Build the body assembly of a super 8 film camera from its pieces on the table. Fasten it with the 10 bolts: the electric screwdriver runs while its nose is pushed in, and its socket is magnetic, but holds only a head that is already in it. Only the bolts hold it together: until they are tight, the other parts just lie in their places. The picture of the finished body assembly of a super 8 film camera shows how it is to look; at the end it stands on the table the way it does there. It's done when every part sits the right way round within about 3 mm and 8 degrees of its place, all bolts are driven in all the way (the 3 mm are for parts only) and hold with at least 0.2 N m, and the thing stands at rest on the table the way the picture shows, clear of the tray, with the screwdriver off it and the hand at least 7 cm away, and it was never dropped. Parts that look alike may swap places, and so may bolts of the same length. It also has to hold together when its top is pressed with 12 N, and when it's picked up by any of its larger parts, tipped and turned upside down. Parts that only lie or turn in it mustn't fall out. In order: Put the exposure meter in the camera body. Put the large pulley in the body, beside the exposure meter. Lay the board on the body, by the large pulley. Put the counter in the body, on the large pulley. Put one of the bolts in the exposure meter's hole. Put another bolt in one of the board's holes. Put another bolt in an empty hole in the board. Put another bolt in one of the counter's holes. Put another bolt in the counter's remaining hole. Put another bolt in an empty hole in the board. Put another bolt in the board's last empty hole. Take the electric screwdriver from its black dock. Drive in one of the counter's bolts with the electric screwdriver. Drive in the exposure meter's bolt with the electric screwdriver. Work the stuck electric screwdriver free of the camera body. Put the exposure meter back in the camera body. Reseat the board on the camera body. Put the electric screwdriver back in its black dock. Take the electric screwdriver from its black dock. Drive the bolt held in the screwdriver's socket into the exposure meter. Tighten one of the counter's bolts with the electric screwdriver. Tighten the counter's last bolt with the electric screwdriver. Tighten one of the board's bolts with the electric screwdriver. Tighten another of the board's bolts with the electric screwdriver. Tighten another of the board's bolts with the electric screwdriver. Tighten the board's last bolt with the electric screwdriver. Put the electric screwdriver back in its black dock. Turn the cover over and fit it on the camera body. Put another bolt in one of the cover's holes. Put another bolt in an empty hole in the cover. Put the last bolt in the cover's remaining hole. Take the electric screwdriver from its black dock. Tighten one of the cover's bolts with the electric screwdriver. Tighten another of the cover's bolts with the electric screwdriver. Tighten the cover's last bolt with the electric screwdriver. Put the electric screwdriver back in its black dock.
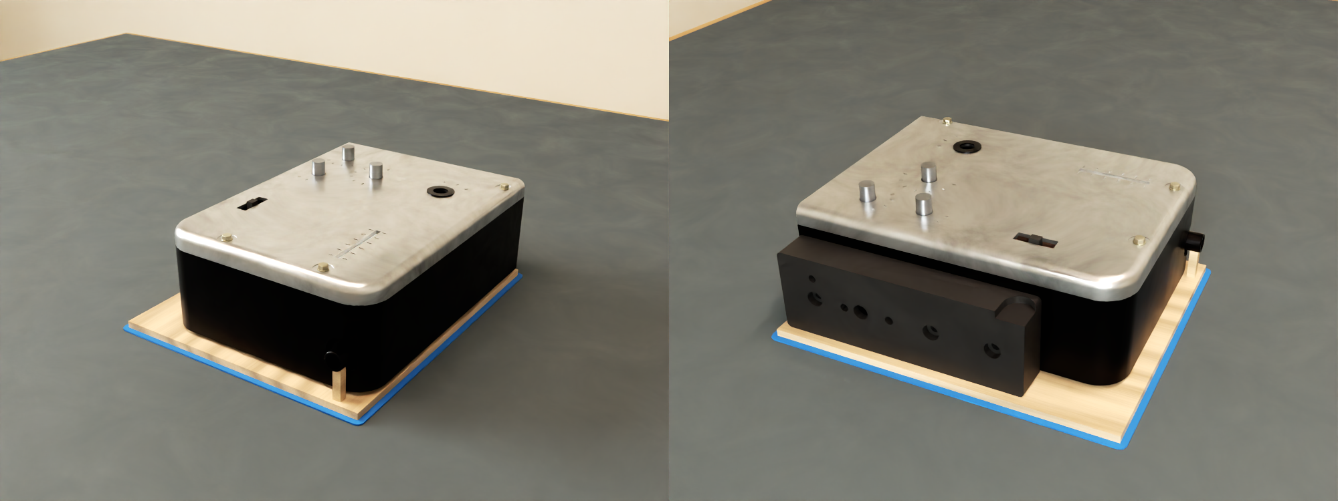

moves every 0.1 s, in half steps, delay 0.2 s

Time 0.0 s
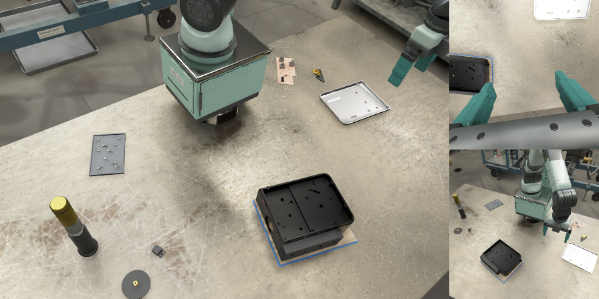C553 R619626404500600499582500557094e547537430

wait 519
R500498500
R500492500
R499484498
R499478498
R492484491500502500500
R482500478500506500500
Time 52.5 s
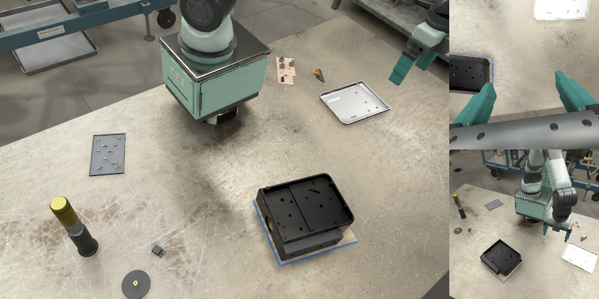C553 R619624404500600499582500557094e547537431

R468518463500510500491
R454532449500514500500
R442540437500518500482
R436542434500520500500
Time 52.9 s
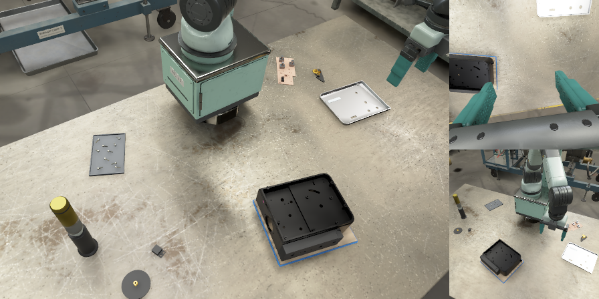C553 R614625398500600499585500553094e544535428

R431542434500520500488
R431542434500518500500
R428542434500518500491
R424542434500520500500
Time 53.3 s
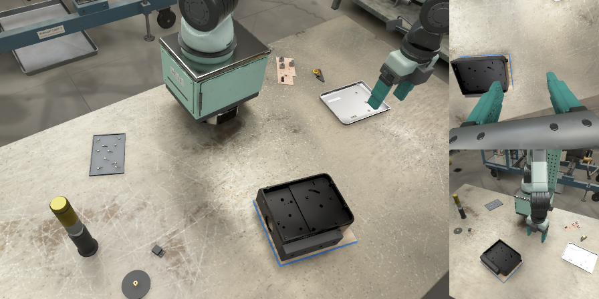C553 R600634384501600500592500540068e540535423

R427538439500520500491
R424538439498520501500
R424538441498518501491
R422540443500518500500
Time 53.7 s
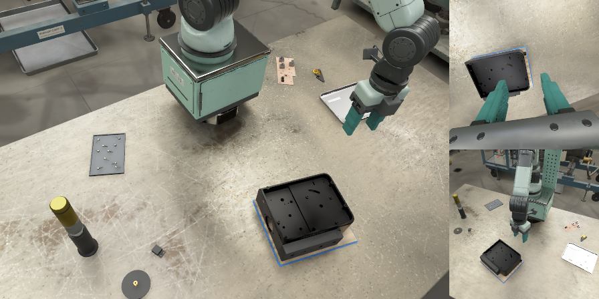C553 R585642372501600500596500528050e537536418

R419540445500520500491
R417538446500520500500
R418538447500518500500
R413540448500520500500
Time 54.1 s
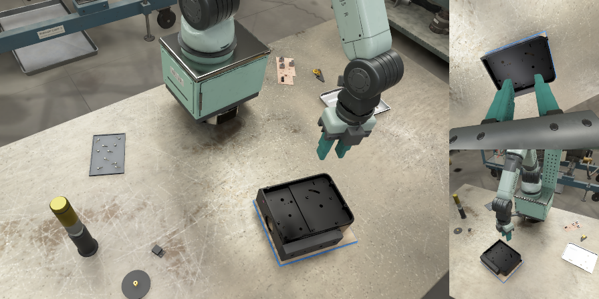C553 R568650359500600499599500514032e534538410

R415538454500520500500
R410540454498520501500
R410538454498518501500
R409536455500520500500
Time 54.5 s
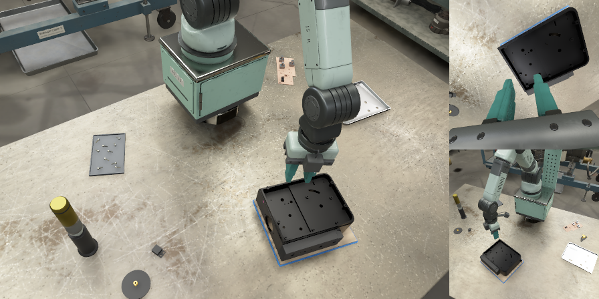C553 R550659348500600500600500499032e529541401

R411536459500520500500
R410538462500518500500
R407538464500518500500
R411536466500518500500
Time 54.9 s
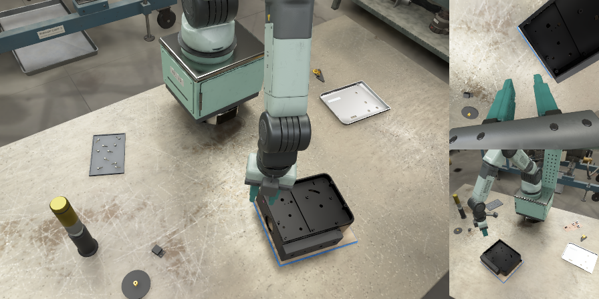C553 R531667339500600499599500485032e523546391

R406536466498520501500
R407536468498520501500
R405536472500520500500
R406534474500520500500
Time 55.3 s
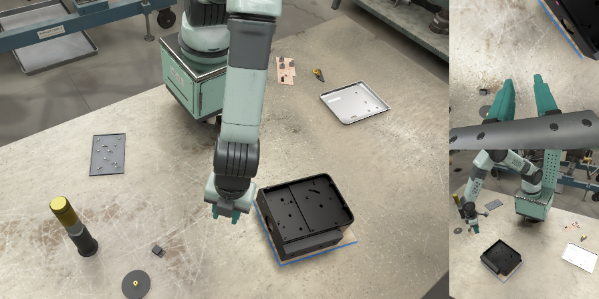C553 R511675331500600499596500471032e513552382

R408532477500520500500
R406534478500520500500
R413532481500518500500
R426528487498514501500
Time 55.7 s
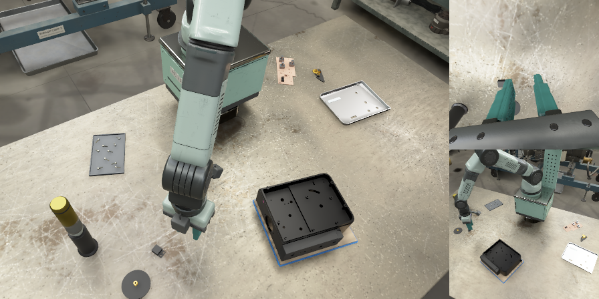C553 R490682325500600500590500457032e502560375

R445522492498510501500
R466516495500508500500
R485514498
R494518499
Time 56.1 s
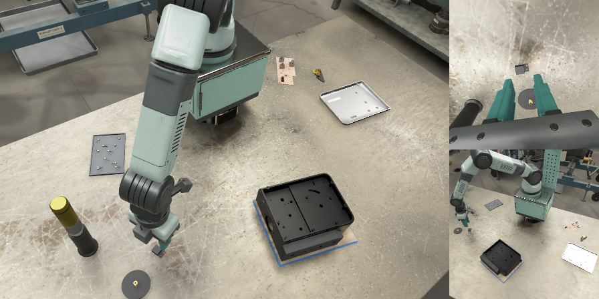C553 R473689322500600500585500447032e492567370

R500516500
R500510500
R500506500
hold
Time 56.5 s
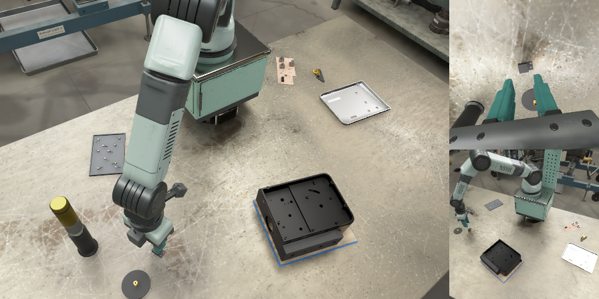C553 R472692322500600500584500446032e491569369

hold
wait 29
R500504500
R500510500501500502500
R500524500
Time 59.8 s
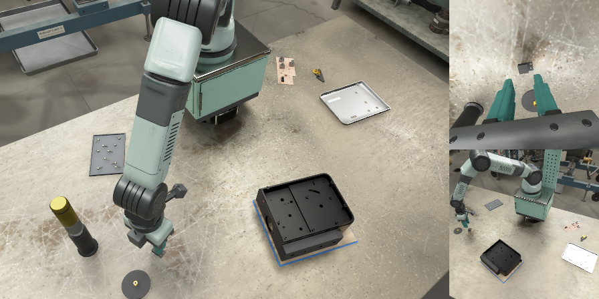C553 R472693322500600500584500446032e491570369

R500536500
R500544500
R500548500
R500538500
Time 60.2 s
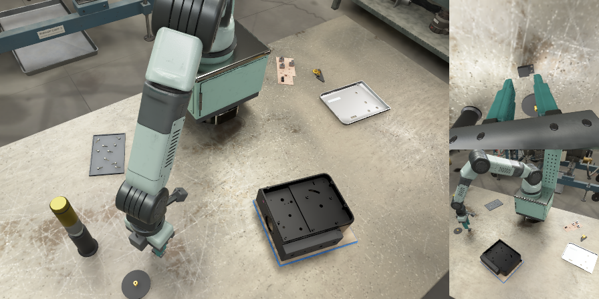C553 R472697322499600500584501446032e491573367

R500526500
R500514500
R500506500500500500468
R500502500
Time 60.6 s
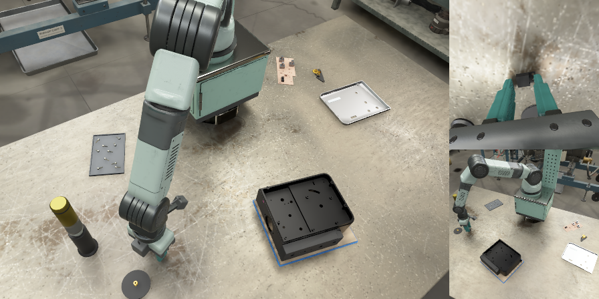C553 R472706322499600500584501446032e490580364

hold
hold
hold
hold
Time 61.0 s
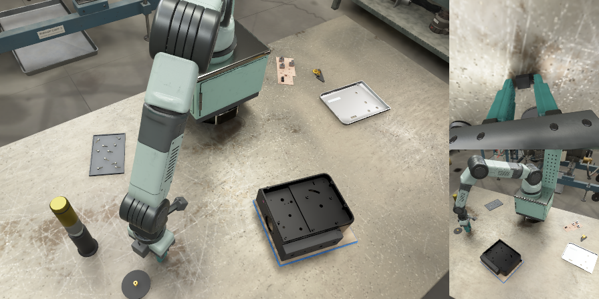C553 R472707322499600500584501446026e490580364

hold
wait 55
R500494500
R500486500
R500472500
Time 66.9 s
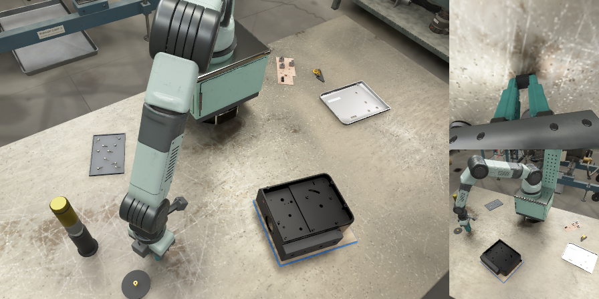C553 R472707322499600500584501446018e490580364

R504462500
R517464501500496500500
R534468505500492500500
R558468511501488502500
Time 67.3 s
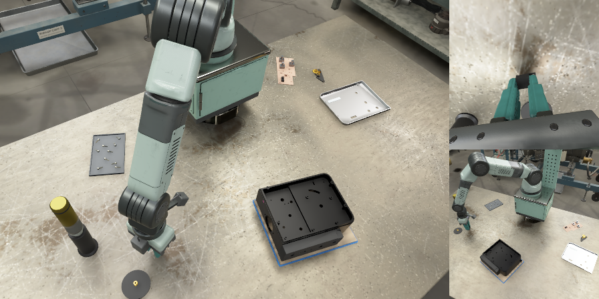C553 R474699322499600500585501447018e492575366

R579464514500482500500
R592462519500478500500
R596464523500478500500
R597466524502478499500
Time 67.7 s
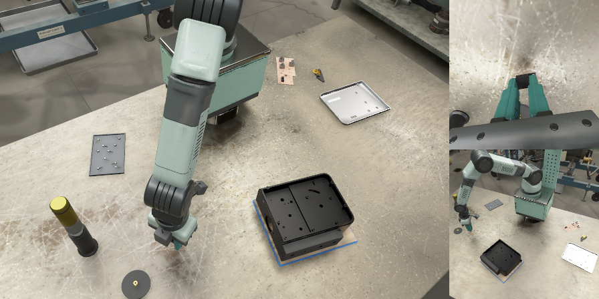C553 R486693324499600500590501456018e499569369

R594470526502478499500
R595472528500478500500
R594476531500478500500
R597480534500478500500
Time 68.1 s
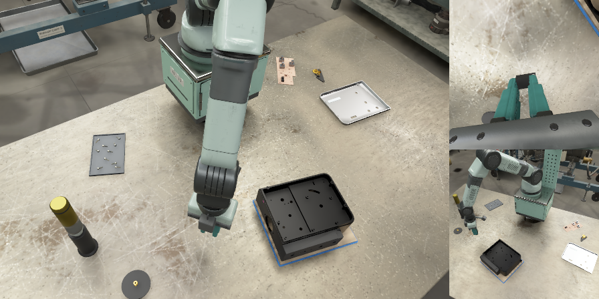C553 R507686330499600500596501471018e511561375

R593482536500478500500
R591484537502480499500
R588488540502480499500
R587490542500480500500
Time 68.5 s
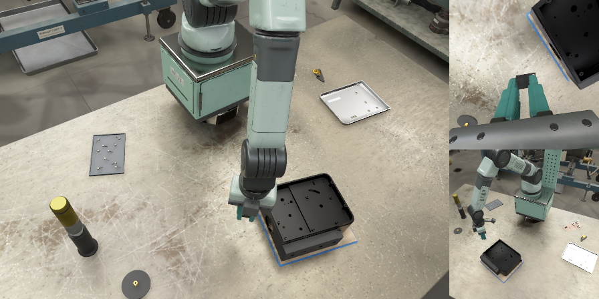C553 R528681337499600499599501487018e522555382

R590492546499478498500
R585496546500478500500
R586500548502478499500
R582502545502480499500
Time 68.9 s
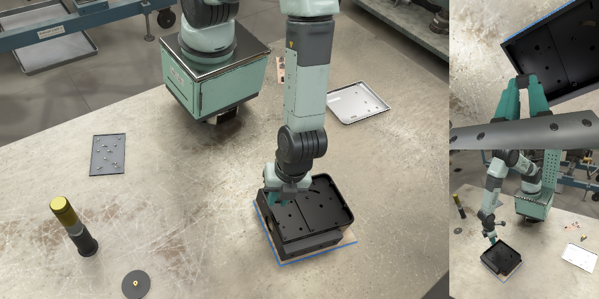C553 R547680347500600499600500503018e532553389

R582504548500480500500
R578508550500480500500
R575510552501480497500
R566512549501482497500
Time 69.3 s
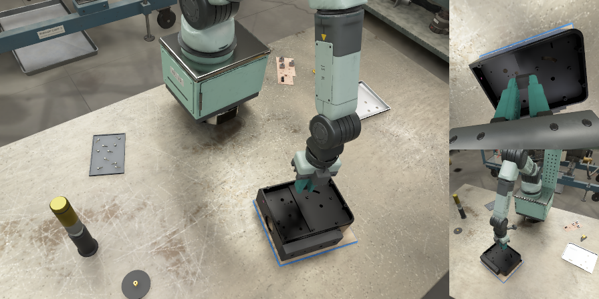C553 R565680357499600500598501518018e542553395

R552512538500486500500
R537512526500492500500
R519512512500496500500
R508518505
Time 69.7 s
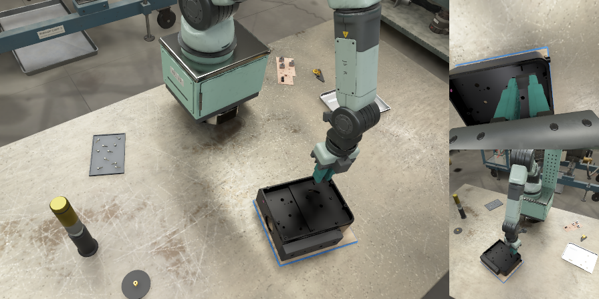C553 R579683367500600500595500530018e551555401

R501522502
R500516500
R500510500
hold
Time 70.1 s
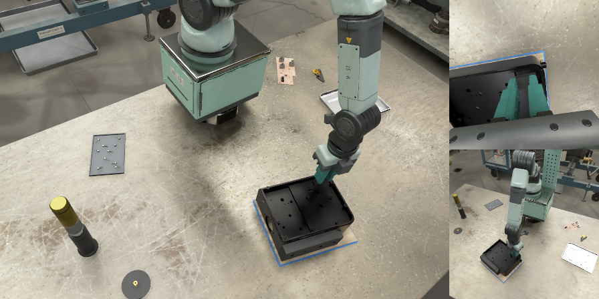C553 R580687368500600500595500531018e553557400

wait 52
R500502500
R500504500
R502506499
R502508499499500498500
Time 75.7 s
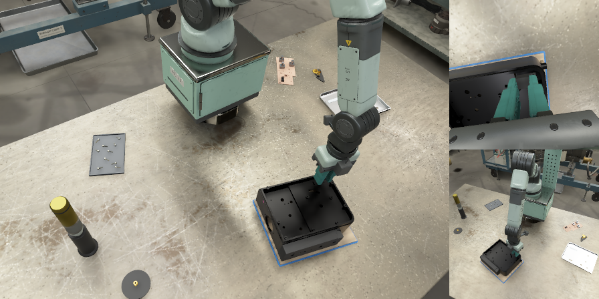C553 R580688368500600500595500531018e553558399

R500508500
R498506501
R500506500
R500508500
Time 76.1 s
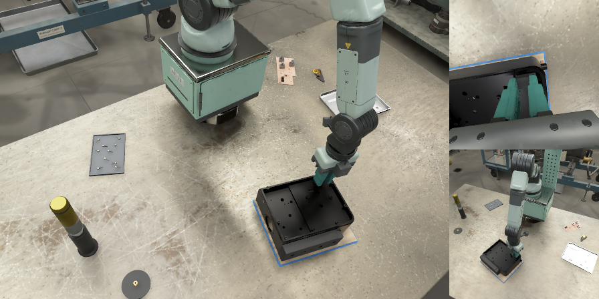C553 R580689368501600500595499531018e554559399

R500508500
R500508500
R500506500
R500506500
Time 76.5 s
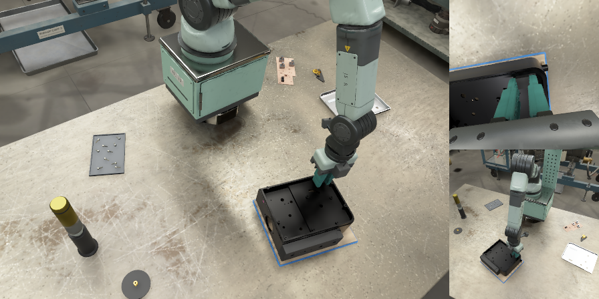C553 R580691368501600500595499531018e554560398

R500506500
R500506500
R500506500
hold
